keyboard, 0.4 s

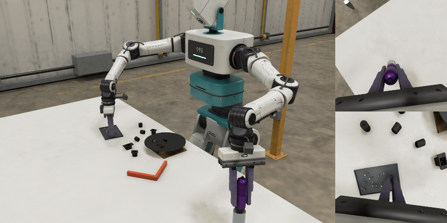R -301 736 1514, 1 100 0, 10 0 -99, 7. L 211 624 808, 2 98 -18, -99 -1 -14, 33. Base. Camera 751, -1 38 93, 100 2 0

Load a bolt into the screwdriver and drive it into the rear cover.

R> x7 L> x10
